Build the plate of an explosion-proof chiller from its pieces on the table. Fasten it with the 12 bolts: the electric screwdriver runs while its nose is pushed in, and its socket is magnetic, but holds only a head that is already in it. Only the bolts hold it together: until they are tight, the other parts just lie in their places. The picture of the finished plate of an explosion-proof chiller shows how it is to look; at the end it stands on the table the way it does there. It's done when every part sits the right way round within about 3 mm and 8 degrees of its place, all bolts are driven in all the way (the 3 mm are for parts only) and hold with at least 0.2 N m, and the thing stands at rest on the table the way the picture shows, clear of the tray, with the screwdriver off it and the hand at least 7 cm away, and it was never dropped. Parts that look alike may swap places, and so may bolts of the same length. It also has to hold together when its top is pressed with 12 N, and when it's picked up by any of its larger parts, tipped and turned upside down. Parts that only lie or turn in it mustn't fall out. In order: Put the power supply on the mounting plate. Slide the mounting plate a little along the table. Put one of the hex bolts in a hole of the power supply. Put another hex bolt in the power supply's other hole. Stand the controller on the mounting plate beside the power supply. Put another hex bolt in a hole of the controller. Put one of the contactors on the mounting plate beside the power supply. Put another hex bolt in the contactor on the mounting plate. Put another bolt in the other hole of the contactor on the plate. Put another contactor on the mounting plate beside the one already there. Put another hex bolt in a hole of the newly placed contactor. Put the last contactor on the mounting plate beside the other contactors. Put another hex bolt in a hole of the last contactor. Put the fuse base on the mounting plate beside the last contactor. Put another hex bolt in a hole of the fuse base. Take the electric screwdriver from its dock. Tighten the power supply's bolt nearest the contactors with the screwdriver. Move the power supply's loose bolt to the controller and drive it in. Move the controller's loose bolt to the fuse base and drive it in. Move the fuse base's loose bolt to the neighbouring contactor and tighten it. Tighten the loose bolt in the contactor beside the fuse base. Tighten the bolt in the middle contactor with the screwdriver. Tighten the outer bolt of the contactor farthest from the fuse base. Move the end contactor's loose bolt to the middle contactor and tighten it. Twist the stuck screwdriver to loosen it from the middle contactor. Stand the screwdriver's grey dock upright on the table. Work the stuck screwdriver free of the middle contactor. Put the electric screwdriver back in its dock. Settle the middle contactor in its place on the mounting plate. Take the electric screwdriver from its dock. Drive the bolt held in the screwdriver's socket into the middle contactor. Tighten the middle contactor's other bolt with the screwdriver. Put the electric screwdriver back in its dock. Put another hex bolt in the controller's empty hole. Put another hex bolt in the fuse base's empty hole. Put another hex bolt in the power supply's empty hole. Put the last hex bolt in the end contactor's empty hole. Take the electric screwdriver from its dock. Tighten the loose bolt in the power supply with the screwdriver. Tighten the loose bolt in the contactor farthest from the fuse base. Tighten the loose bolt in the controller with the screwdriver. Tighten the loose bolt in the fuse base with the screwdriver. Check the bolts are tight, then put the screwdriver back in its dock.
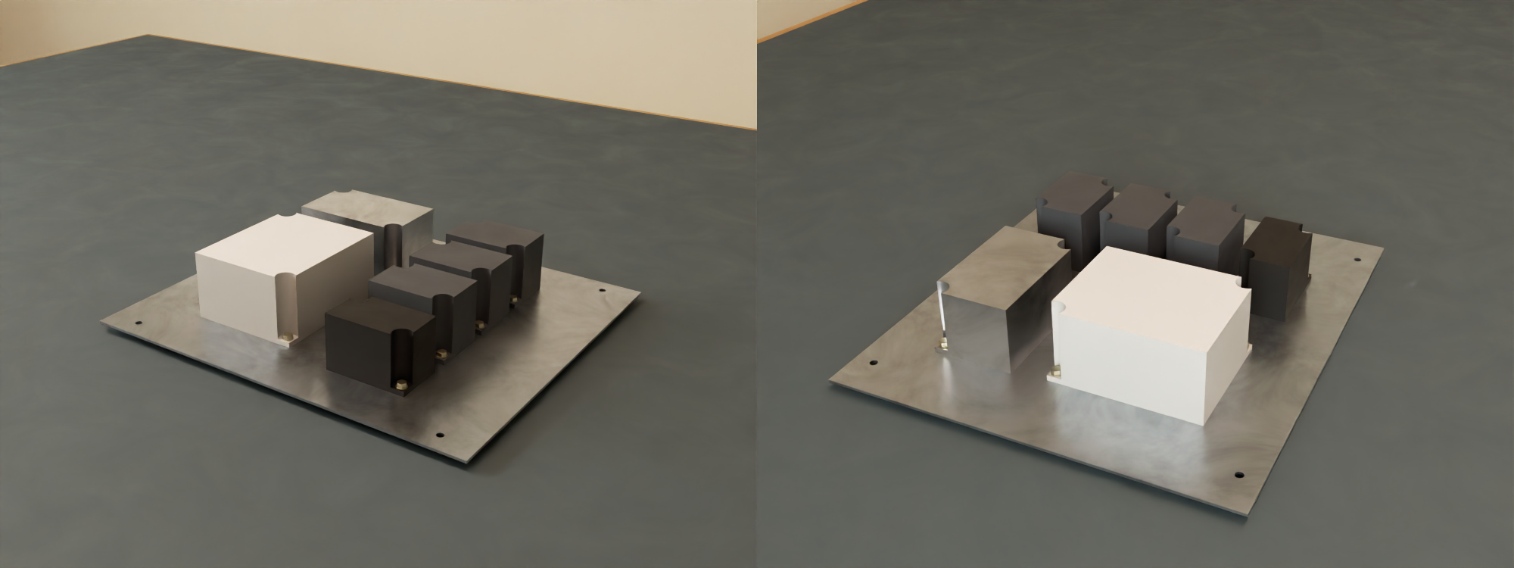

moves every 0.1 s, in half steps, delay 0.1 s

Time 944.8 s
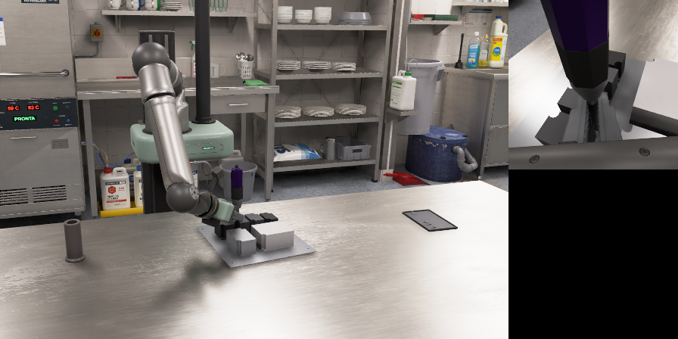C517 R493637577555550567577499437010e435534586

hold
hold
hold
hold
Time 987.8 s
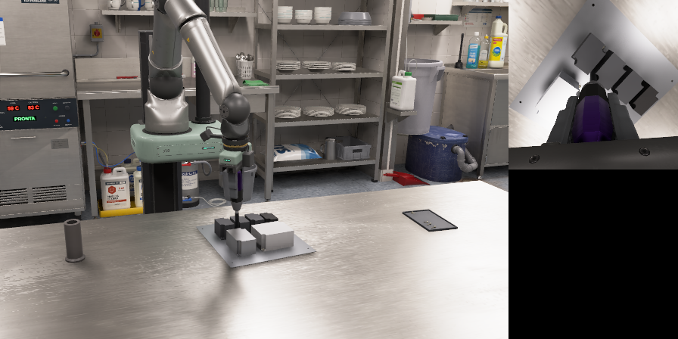C517 R492618577504600509533491594031e445493611

hold
hold
hold
hold
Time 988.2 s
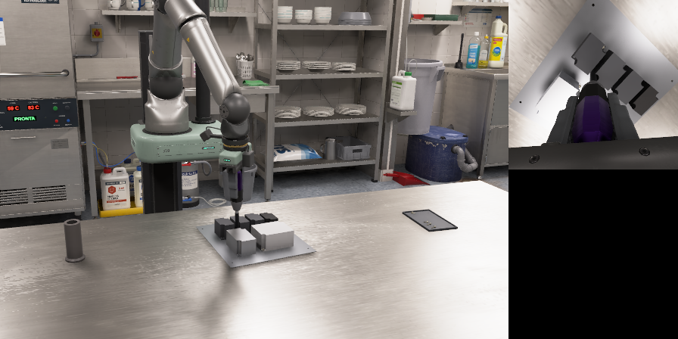C517 R492618577504600509533491594031e445493611

hold
hold
hold
hold
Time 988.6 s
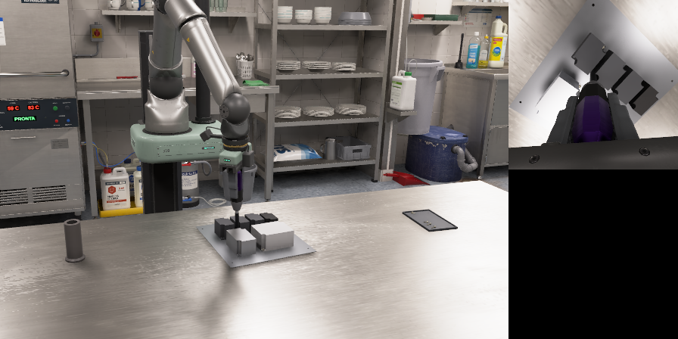C517 R492618577504600509533491594031e445493611

hold
hold
hold
hold
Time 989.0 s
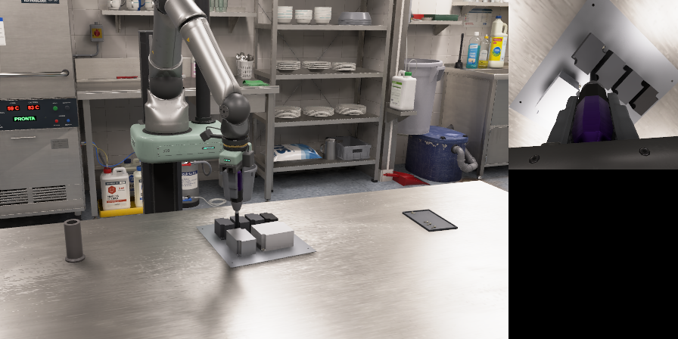C517 R492618577504600509533491594031e445493611

hold
R495526494509500495500
R496526493510500494500
R495526491512502492500
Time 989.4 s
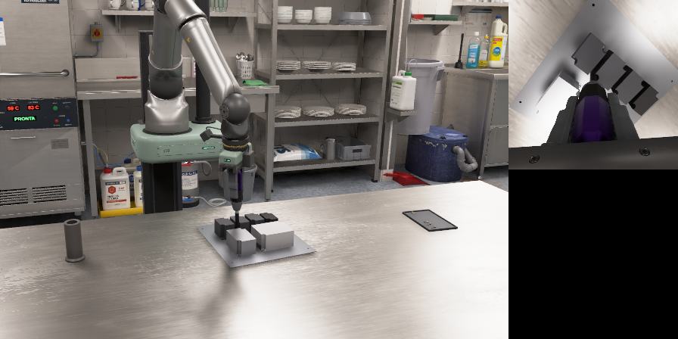C517 R492618577504600509533490594031e445493611

R495526491512502492500
R494526490514500491500
R494528490514500491500
R495528491515502493500
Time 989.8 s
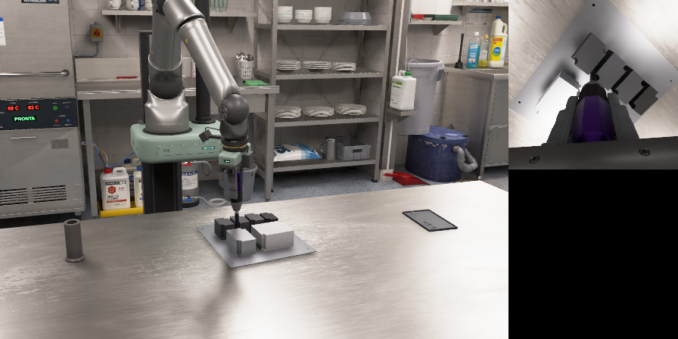C517 R491618576505599510533489594031e444494610

R495528491
hold
hold
hold
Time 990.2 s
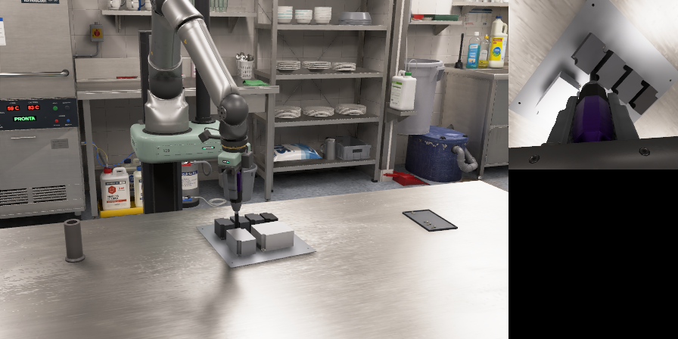C517 R491618576505599511533488594031e444494610

hold
hold
hold
hold
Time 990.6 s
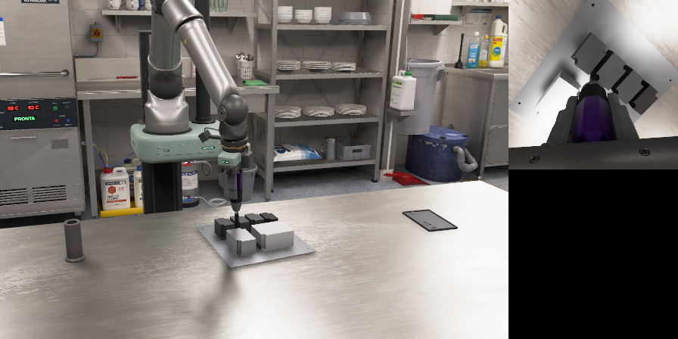C517 R491618576505599512533487594031e444494610

hold
hold
hold
hold
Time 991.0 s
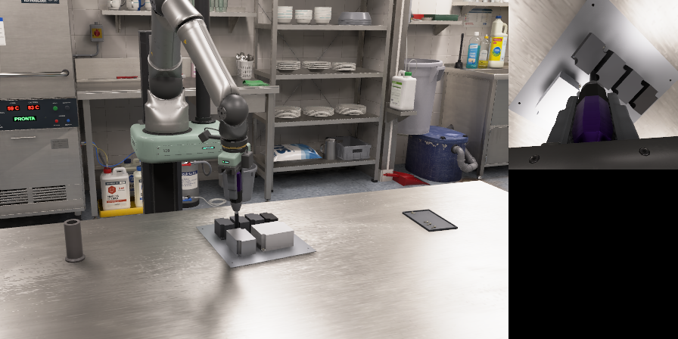C517 R491618576505599512533487594031e443494610

hold
hold
hold
hold
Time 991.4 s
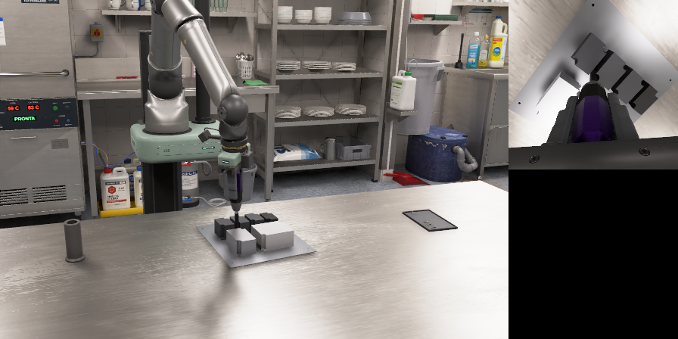C517 R491618576505599512533487594031e443494610

hold
hold
hold
hold
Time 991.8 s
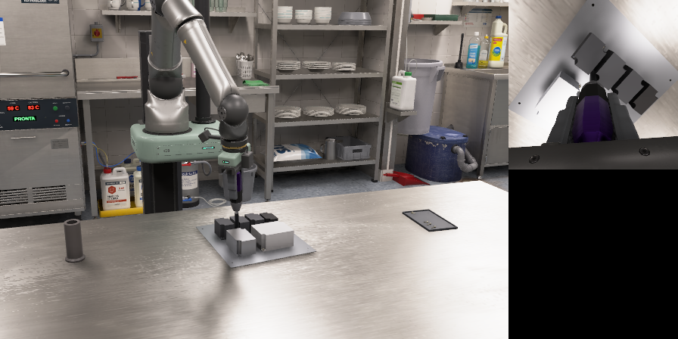C517 R491618576505599512533487594031e444494610

hold
hold
hold
hold
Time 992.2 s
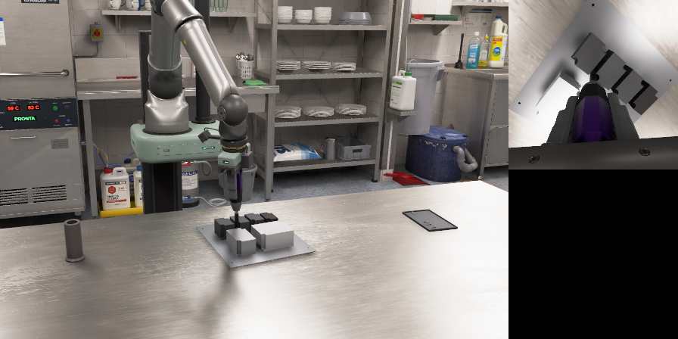C517 R491618576506599512533487594031e443494610

hold
hold
R503502497504500502500
R502502499503500500500
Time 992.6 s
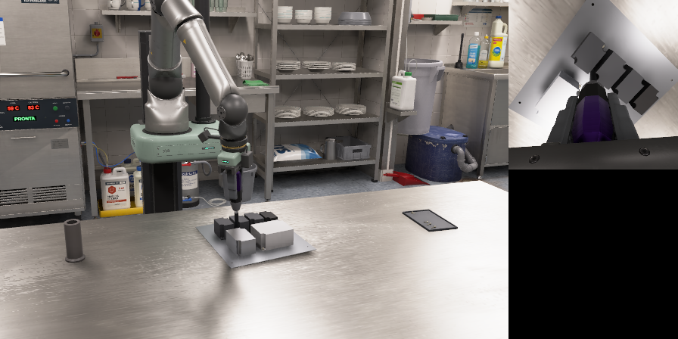C517 R491618576505599511533488594031e443494610

hold
hold
hold
hold
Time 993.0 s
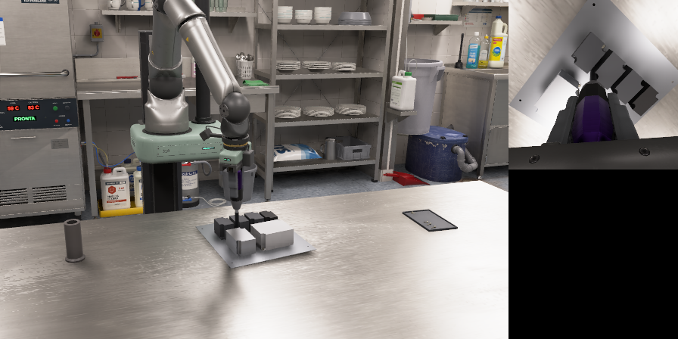C517 R492618577505599509532490594031e444493611

hold
hold
hold
hold
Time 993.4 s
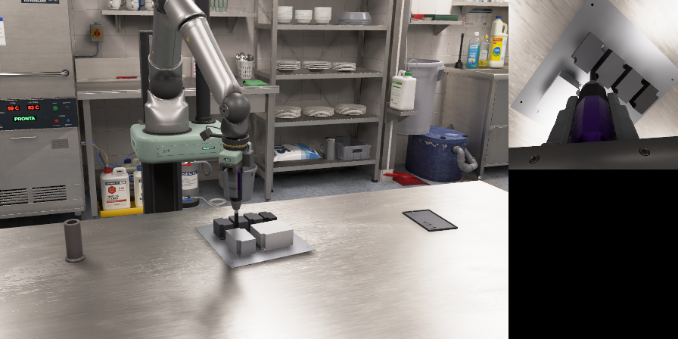C517 R491618576504599509533490594031e445493611

hold
hold
hold
hold
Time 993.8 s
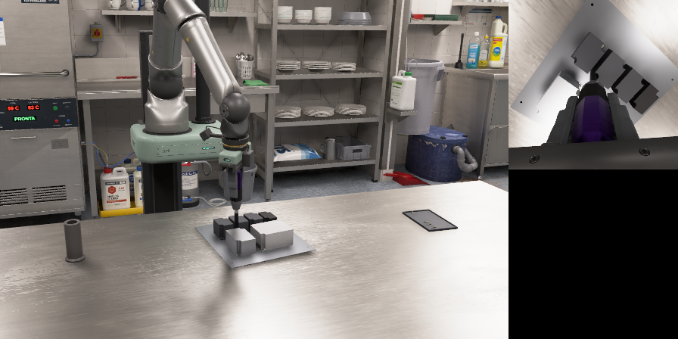C517 R491618577504599509533490594031e445493611

hold
hold
hold
hold
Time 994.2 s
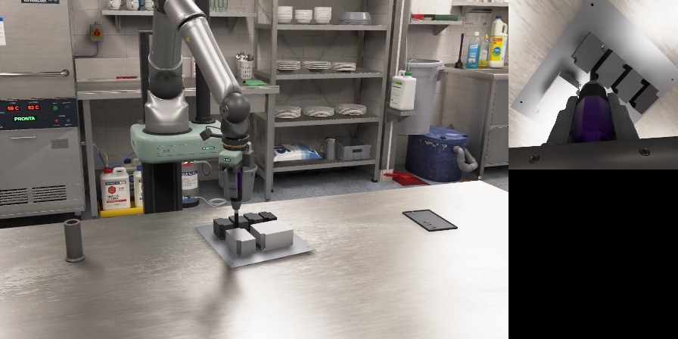C517 R491618576504599509533490594031e445493611

hold
hold
hold
hold
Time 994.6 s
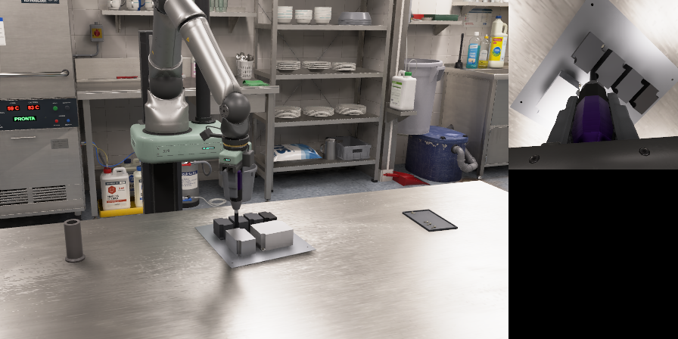C517 R491618576504599509533490594031e445493611

hold
hold
hold
hold
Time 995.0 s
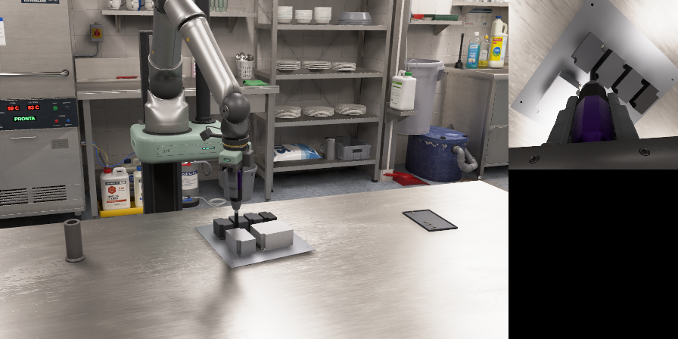C517 R491618577504599509533490594031e445493611

hold
hold
hold
hold
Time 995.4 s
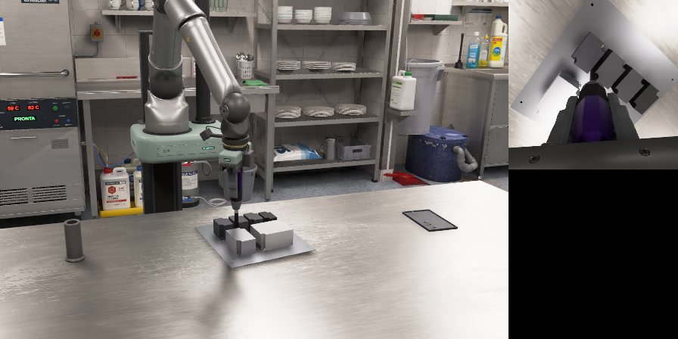C517 R491618577504599509533490594031e445493611

hold
R500506497
R500506497505500496500
R502506499503500497500
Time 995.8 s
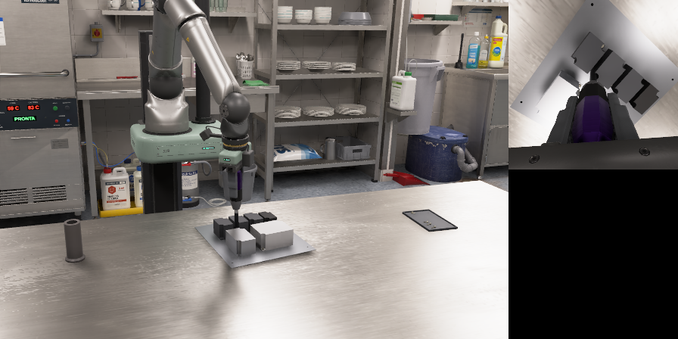C517 R491618577504600509533490594031e445493611

R503506500502500499500
R504506502500500500500
R503504503499500498500
R503504503499500498500
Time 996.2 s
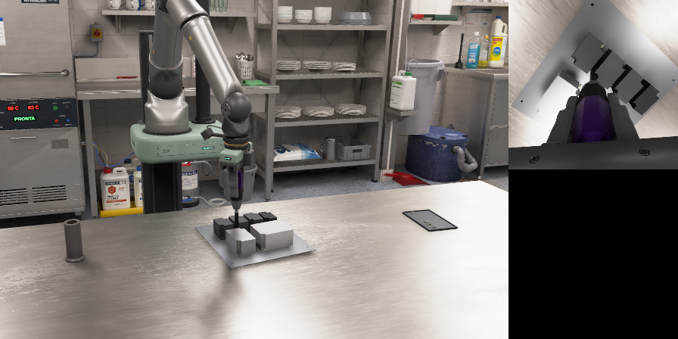C517 R492618577503600507533493594031e446492613

hold
R503504500500500500500
hold
hold
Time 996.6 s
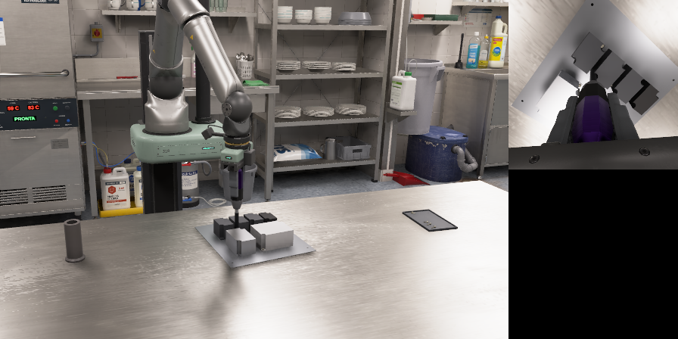C517 R492618578502600506533494594031e447491613

hold
hold
hold
hold
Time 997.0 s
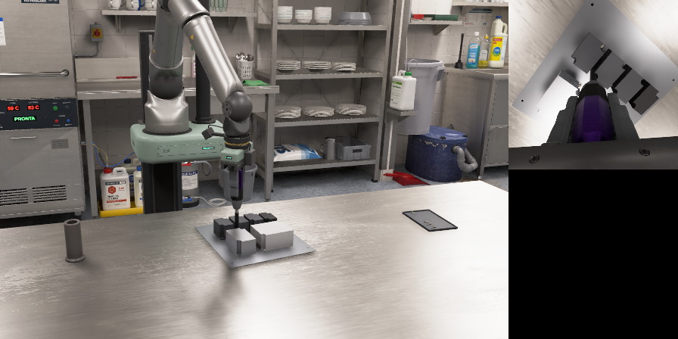C517 R492618578502600506533494594031e447491614

hold
hold
hold
hold
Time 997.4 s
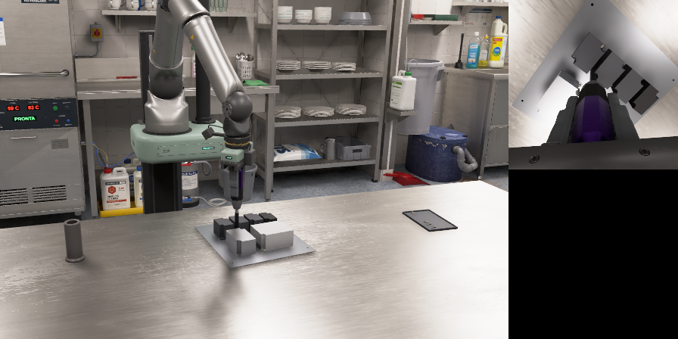C517 R492618578502600506533494594031e447491614

hold
hold
hold
hold
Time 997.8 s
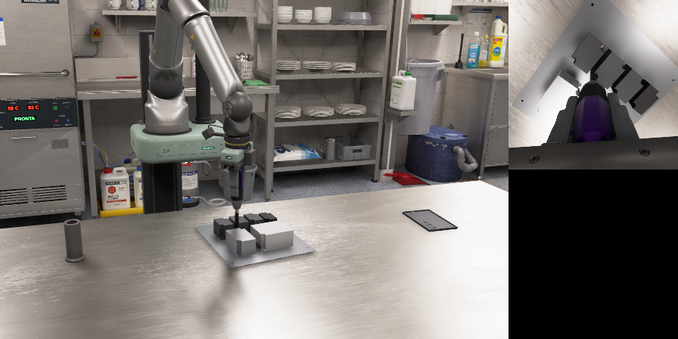C517 R492618578502600506533494594031e447491614

hold
hold
hold
hold
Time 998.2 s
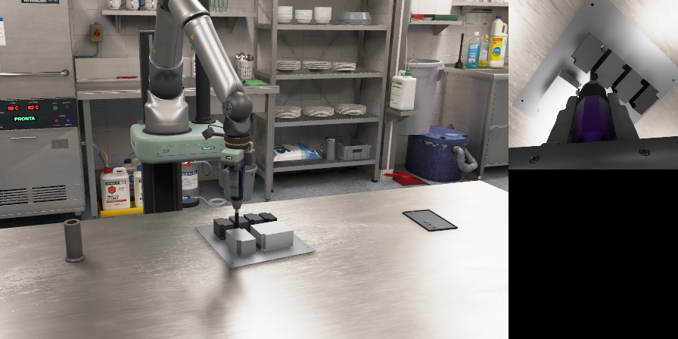C517 R492618578502600506533494594031e447491614

hold
hold
hold
hold
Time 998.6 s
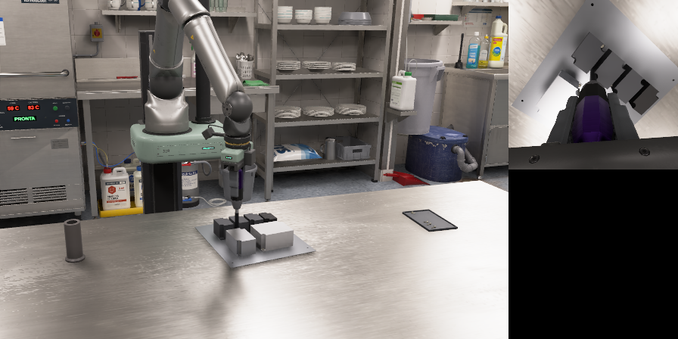C517 R492618578502600506533494594031e447491614

R501504502
R501504502499500498500
R503504503497500500500
R504504505496500501500
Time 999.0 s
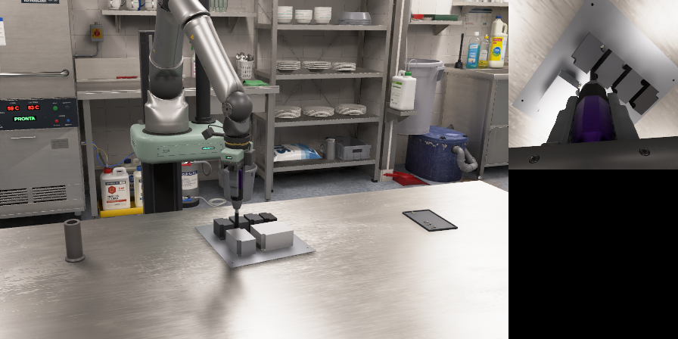C517 R492618578502600505533495594031e447491614

R504504507493500501500
R505502509491500502500
R506502508490500503500
R506504508
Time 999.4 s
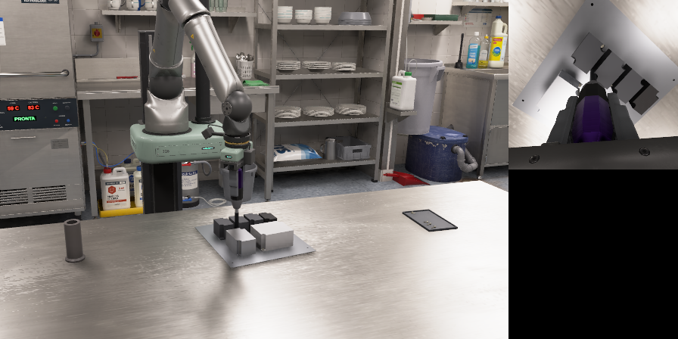C517 R492618578503600504533495594031e447490614

hold
hold
hold
hold
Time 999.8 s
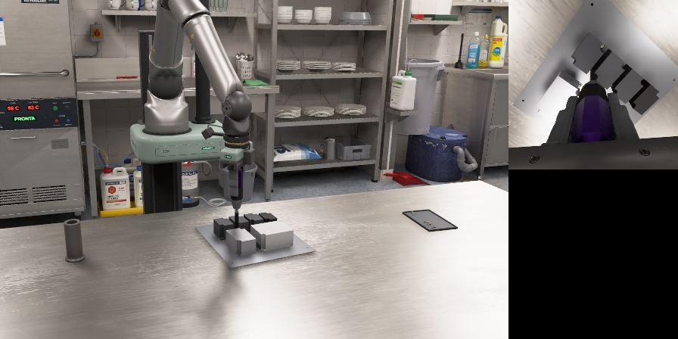C517 R492618578503600504534495594031e447490615

hold
hold
hold
hold
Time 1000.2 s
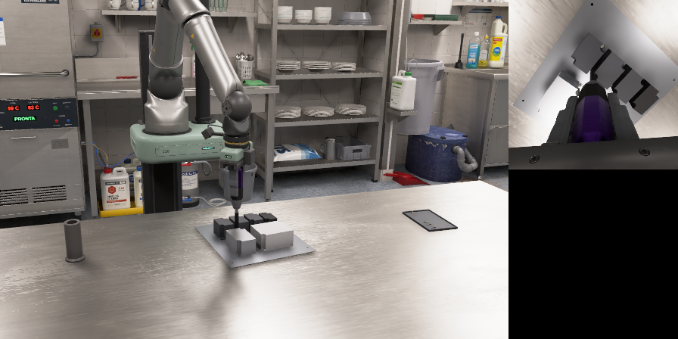C517 R492618578503600504534496594031e447490615

hold
hold
hold
hold
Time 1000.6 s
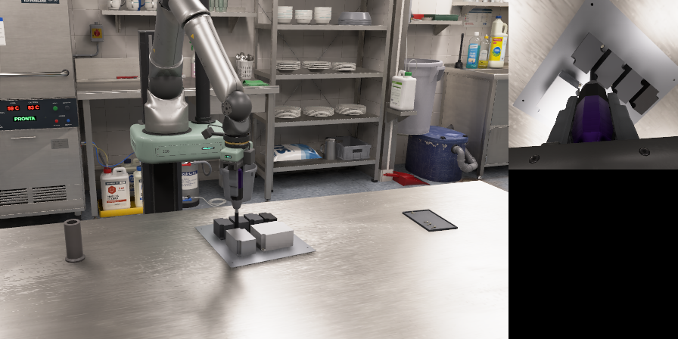C517 R492618578503600504534496594031e447490615

hold
hold
hold
hold
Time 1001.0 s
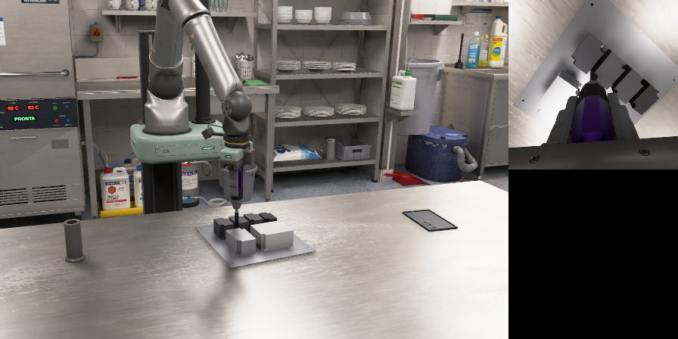C517 R492618578503600504534496594031e447490615

hold
hold
hold
hold
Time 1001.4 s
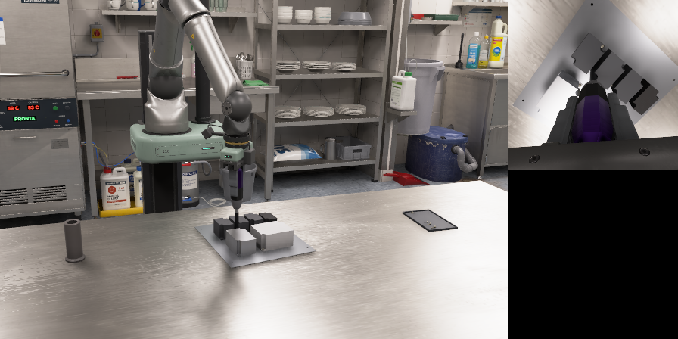C517 R492618578503600504534496594031e447490615

hold
hold
R508502509
R508500509
